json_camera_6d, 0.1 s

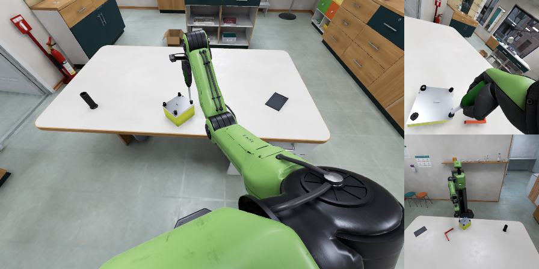R -64 -264 688, 1 56 83, -28 -79 54, 28, tips 16 24 124, 24 67 126, 6 66 125, -10 43 56. Base. Head -22 56. Camera 1435, 0 -56 -83
{"arm": {"position": [-0.064, -0.264, 0.688], "rotation": [-0.960, 0.235, -0.153, -0.281, -0.793, 0.541], "gripper": 0.028, "thumb": [0.016, 0.024, 0.124], "index": [0.024, 0.067, 0.126], "middle": [0.006, 0.066, 0.125], "ring": [-0.010, 0.043, 0.056]}, "base": [0.000, 0.000, 0.000], "head": [-0.385, 0.977]}

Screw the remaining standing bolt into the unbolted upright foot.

{"arm": {"position": [-0.064, -0.264, 0.689], "rotation": [-0.960, 0.235, -0.154, -0.281, -0.791, 0.543], "gripper": 0.013, "thumb": [0.019, 0.057, 0.112], "index": [0.021, 0.050, 0.120], "middle": [0.006, 0.053, 0.119], "ring": [-0.010, 0.042, 0.056]}, "base": [0.000, 0.000, 0.000], "head": [-0.385, 0.975]}
